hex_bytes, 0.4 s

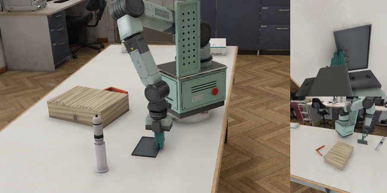R 19 757 1388, 1 100 -1, -96 1 28, 3. Camera 772, -2 37 93, 100 5 0

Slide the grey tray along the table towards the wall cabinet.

80293B7F5800800800FF0
